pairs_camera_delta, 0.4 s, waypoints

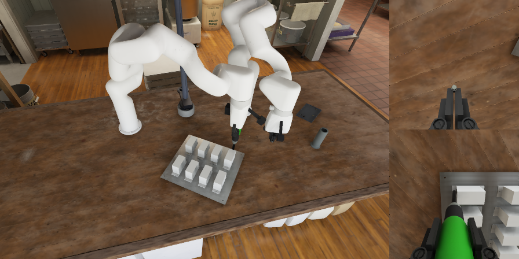R 183 0 944, 5 72 69, -42 64 -64, 34. L 367 31 1024, -1 72 69, -99 -11 10, 2. Camera 1624, 0 -70 -71

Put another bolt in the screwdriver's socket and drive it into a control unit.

R: position x=-1 y=+5 z=+4 rotation rx=+0.1 ry=+0.0 rz=-0.1 grip=-34 | L: position x=-54 y=+38 z=-30 rotation rx=-15.3 ry=+13.5 rz=+23.0 grip=-2
